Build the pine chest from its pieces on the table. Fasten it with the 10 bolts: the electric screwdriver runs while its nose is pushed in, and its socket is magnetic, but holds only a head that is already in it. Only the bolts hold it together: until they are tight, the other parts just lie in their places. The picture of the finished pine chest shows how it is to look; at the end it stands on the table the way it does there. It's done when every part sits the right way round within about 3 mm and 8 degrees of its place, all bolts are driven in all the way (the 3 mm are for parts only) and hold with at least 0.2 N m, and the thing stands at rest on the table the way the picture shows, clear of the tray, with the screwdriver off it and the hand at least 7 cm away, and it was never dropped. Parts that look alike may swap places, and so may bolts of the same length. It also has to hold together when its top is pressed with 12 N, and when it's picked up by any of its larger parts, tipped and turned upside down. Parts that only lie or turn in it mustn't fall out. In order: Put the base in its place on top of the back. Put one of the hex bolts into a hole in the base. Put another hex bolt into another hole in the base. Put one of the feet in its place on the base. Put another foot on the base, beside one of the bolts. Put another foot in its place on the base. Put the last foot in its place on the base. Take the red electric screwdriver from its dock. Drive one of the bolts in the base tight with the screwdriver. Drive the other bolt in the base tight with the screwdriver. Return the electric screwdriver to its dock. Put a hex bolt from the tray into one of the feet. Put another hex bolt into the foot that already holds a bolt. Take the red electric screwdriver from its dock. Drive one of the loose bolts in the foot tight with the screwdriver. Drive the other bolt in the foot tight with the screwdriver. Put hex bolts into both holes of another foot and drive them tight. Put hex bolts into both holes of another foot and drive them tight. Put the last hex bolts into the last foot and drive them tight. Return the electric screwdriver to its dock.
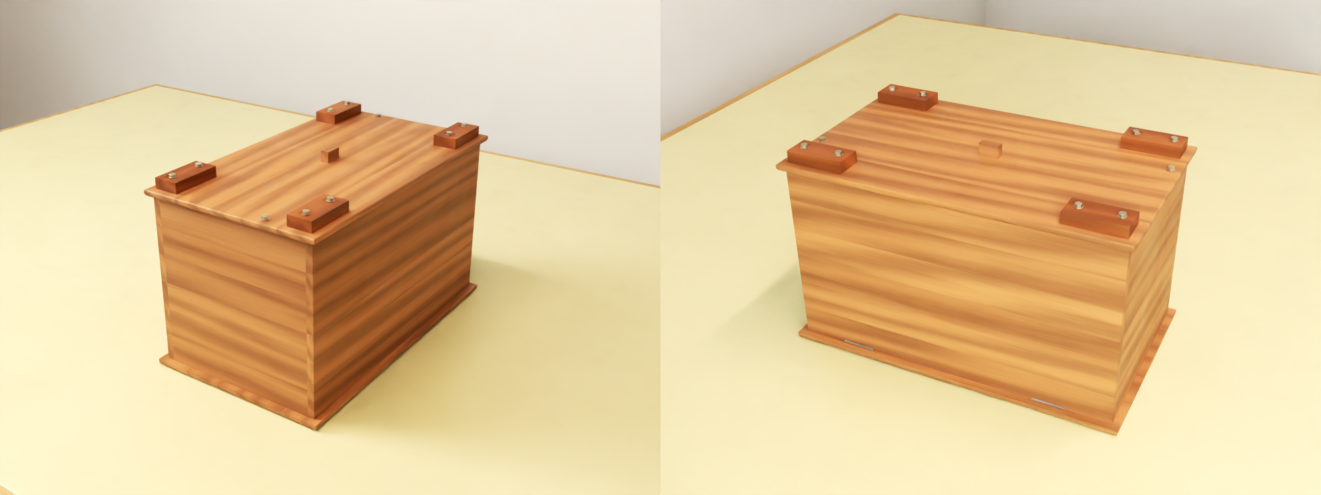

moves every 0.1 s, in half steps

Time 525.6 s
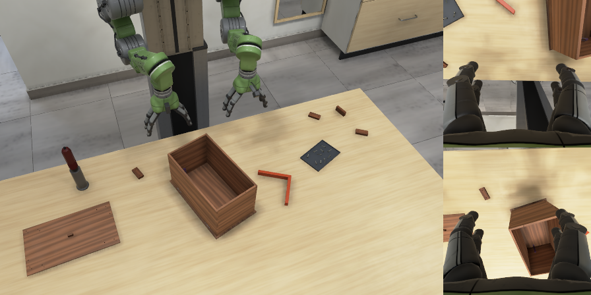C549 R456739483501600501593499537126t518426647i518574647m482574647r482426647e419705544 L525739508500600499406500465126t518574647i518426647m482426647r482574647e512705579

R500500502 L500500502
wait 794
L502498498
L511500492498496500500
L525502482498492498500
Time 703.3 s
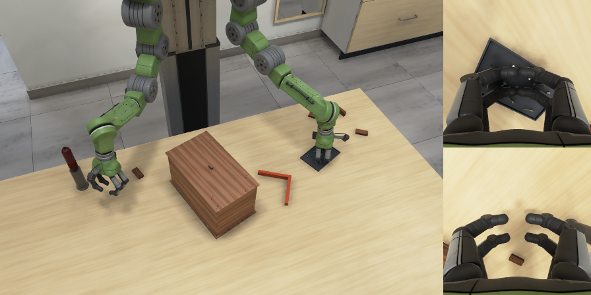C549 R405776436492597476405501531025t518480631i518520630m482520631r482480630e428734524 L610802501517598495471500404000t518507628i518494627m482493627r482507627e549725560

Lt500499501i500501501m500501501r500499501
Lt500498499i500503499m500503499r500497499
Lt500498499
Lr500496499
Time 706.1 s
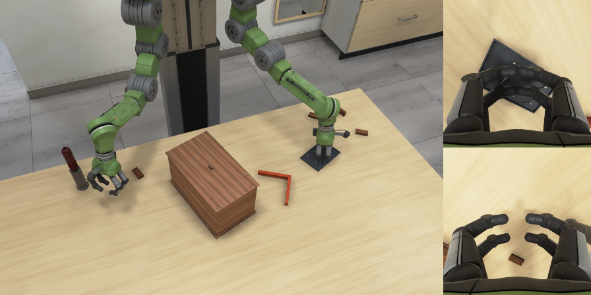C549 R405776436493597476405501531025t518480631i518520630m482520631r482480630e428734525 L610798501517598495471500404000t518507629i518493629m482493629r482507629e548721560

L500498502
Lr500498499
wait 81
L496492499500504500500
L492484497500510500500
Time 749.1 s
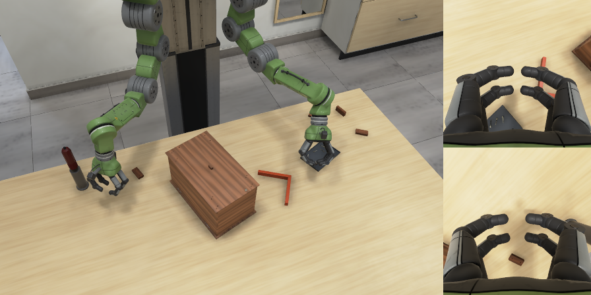C549 R405776436493597476405501531025t518480631i518520630m482520631r482480630e428735524 L592771466500578437400500501010t518513631i518487631m482487631r482514631e543726564

L556544576526484500500
L552542577526484502500
L548544581528484503500
L541544584530484503500
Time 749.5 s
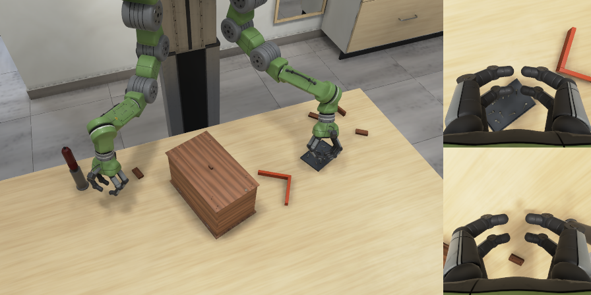C549 R405776436493597476405501531025t518480631i518520630m482520631r482480630e428735524 L603780482504588453401499489010t518513631i518487631m482487631r482514631e545725566

L534546587532482503500
L527546585534480505500
L520546574532480505500
L520542564530480505500
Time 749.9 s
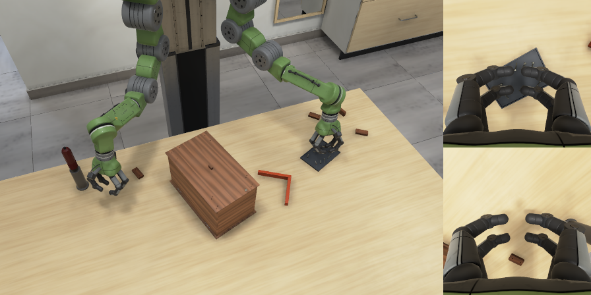C549 R405776436493597476405501531025t518480631i518520630m482520631r482480630e428735524 L609790499506596474403500476010t518513631i518487631m482487631r482514631e547724566

L517534543522486504500
L514522525513490504500
L508512511
hold
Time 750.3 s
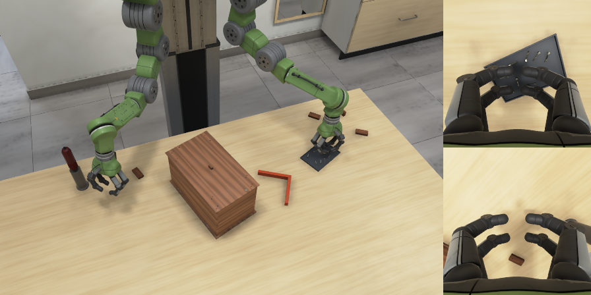C549 R405776436492597476405501531025t518480631i518520630m482520631r482480630e428735524 L611795504505598483405499470010t518513631i518487631m482487631r482514631e550724564

L500498502500500498500
hold
hold
hold
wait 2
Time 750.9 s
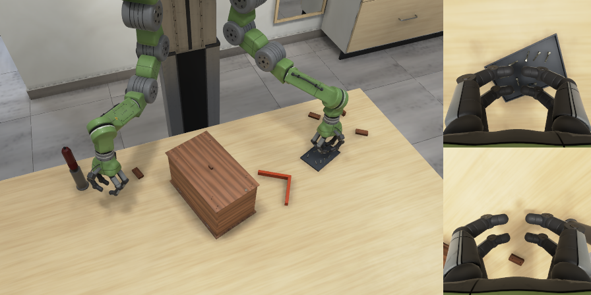C549 R405776436492597476405501531025t518480631i518520630m482520631r482480630e428735524 L611795504506598483405500470010t518513631i518487631m482487631r482514631e550724564

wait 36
L500500502
L500506502
L498512502
L498518500
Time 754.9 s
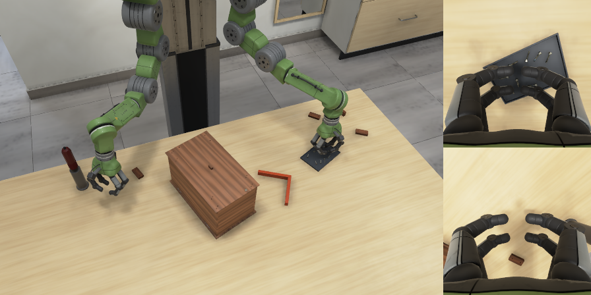C549 R405776436492597476405501531025t518480631i518520630m482520631r482480630e428735524 L611797504506598483405500470010t518513631i518487631m482487631r482514631e550725564

L498524500
L498524500
L498520500
L498514500
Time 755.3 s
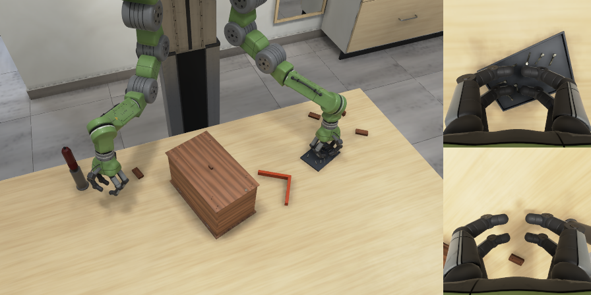C549 R405776436492597476405501531025t518480631i518520630m482520631r482480630e428735524 L611801503506598483405500470010t518513631i518487631m482487631r482514631e550726564

L500510502
L499508504
L497508504t500498500i500501500m500501500r500498500
Lt500498499i500503499m500503499r500497499
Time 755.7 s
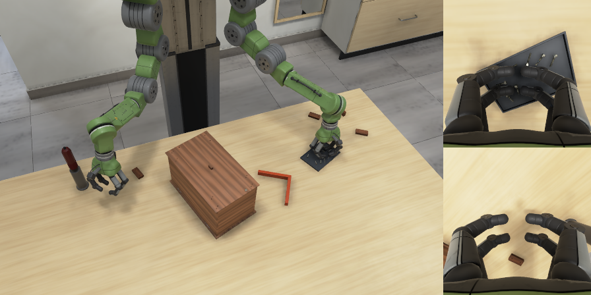C549 R405776436493597476405501531025t518480631i518520630m482520631r482480630e428735524 L611802503506598483405501470008t518512631i518488630m482488630r482512630e550726564

L497508504500500502500t500496498i500506498m500506498r500495498
Lt500495497i500507496m500507497r500493497
Li500506497m500506498r500494498
Lt500497499i500505498m500505499r500495499
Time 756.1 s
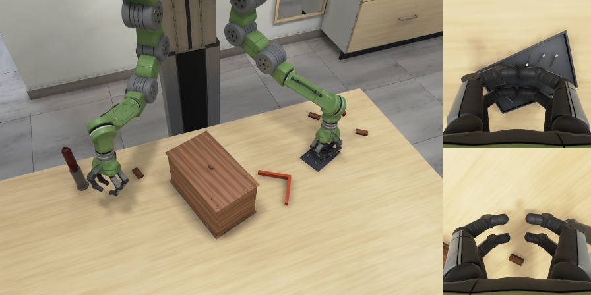C549 R405776436493597476405501531025t518480631i518520630m482520631r482480630e428735524 L611802503505598483405500470000t518508628i518494627m482493627r482508627e551726563

Lt500499500i500501500m500502500r500498500
Lt500498499i500503499m500504499r500496499
Lt500499500i500501500m500502500r500498500
Lt500498499i500503499m500504499r500496499
Lm500504498r500496498
hold
Li500503498
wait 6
Le503480496
Re500500500
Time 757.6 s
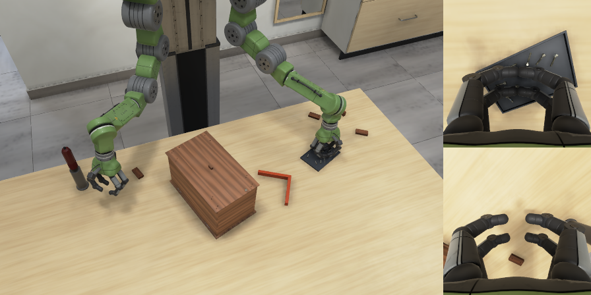C549 R405776436493597476405501531025t518480631i518520630m482520631r482480630e428734524 L611802503505598483405500470000t518508629i518495628m482493628r482508628e551725563

Le502490498
hold
L500502502i500502499m500503499r500496499
L500494502t500499500i500501500m500502500r500497500
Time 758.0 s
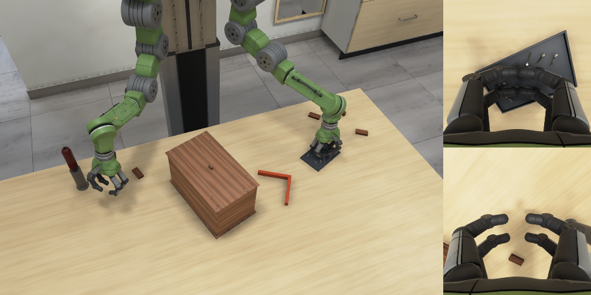C549 R405776436493597476405501531025t518480631i518520630m482520631r482480630e428734524 L611802503505598483405500470000t518508629i518495628m482493628r482508628e551724563

L500484502r500498500
L500476502t500499500i500501500m500501500r500499500
L500476502t500500499i500500499
L500484502t500500499i500499500
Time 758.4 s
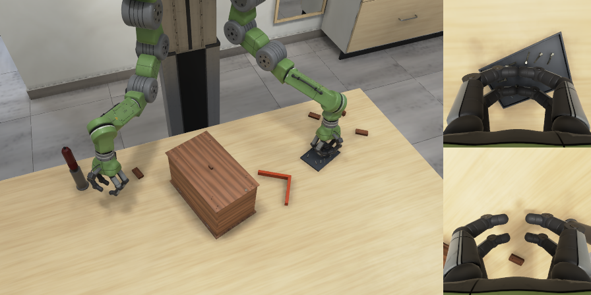C549 R405776436492597476405500531025t518480631i518520630m482520631r482480630e428734525 L611799504505598483405500470000t518508629i518494628m482493629r482507629e550722564

Lt500498500i500502500m500502500r500498500
Li500502500
L500498500
hold
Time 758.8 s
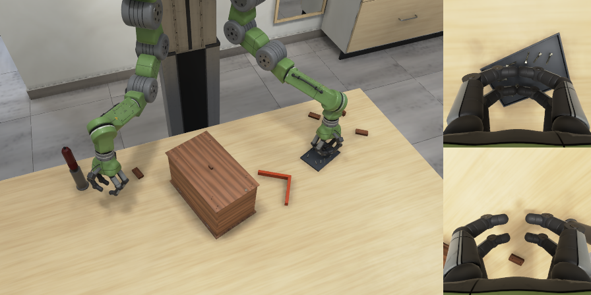C549 R405776436492597476405501531025t518480631i518520630m482520631r482480630e428734525 L611798503505598483405500470000t518507630i518494629m482493629r482507629e550722564

Lt500499499
hold
hold
hold
hold
hold
hold
Lr500499499
hold
hold
hold
hold
hold
hold
hold
Li500501500
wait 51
L498498502
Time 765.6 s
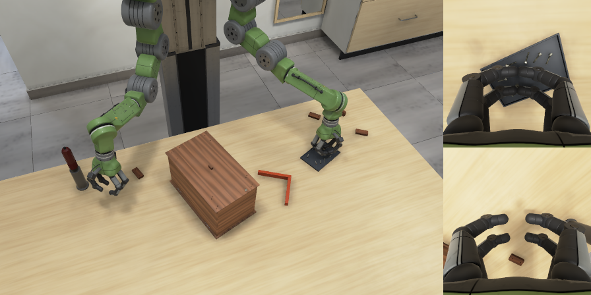C549 R405776436492597476405501531025t518480631i518520630m482520631r482480630e428734525 L611798503505598483405500470000t518507630i518494629m482494629r482507629e550722564

L494490501500502500500
L486482498500506500500
L471470491500516500500
L456460483500526500500
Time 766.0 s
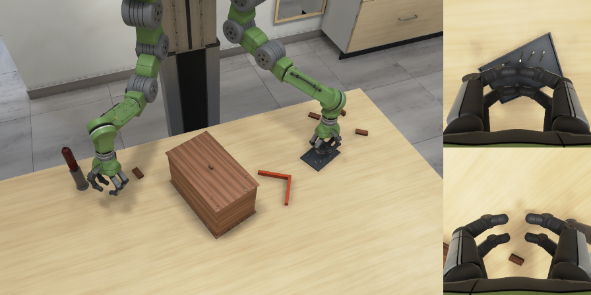C549 R405776436492597476405500531025t518480631i518520630m482520631r482480630e428734525 L609796503505598483404500473000t518507630i518494629m482494629r482507629e548721564

L440450472500534500500
L427448464500538500500
L422446457500536502500
L421448453500534502500e482492489
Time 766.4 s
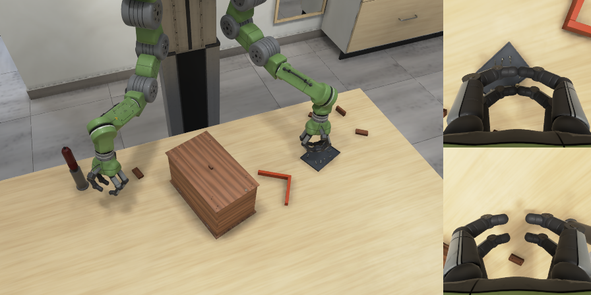C549 R405776436492597476405500531025t518480631i518520630m482520631r482480630e428734525 L596786497501598482400501497000t518507630i518494629m482494629r482507629e543718565

L421450449500532502500e484504483
Re500498500 L419454450502528502500
L419454450502526502500e487496480
Re500494500 L416454454500524502500e485504479
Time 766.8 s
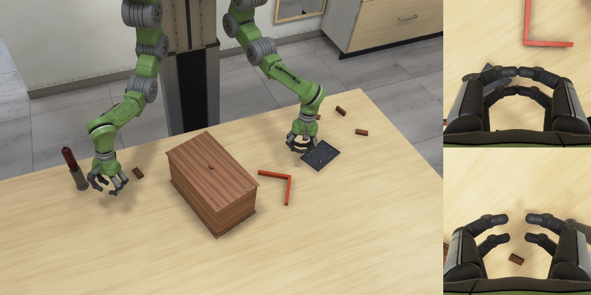C549 R405776436492597475405500531025t518480631i518520630m482520631r482480630e428735524 L577774484497598483402501520000t518507630i518494629m482494629r482507629e539717562

L413460461500524502500
L413452461498522502500e483496483
L411458463495522503500
L411458461491520505500
